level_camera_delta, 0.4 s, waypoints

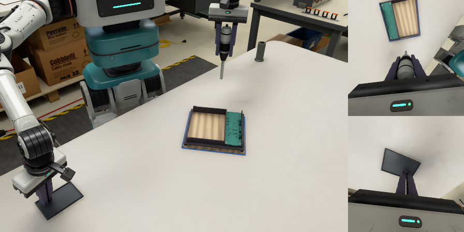R -377 701 530, -23 96 13, -52 0 -86, 4. L 178 478 1008, -1 100 -2, -98 -1 21, 37. Base. Camera 718, -1 61 79, 100 1 0

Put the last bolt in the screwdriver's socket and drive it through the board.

R501501499488501479503 L500499500500500500484 B500500500
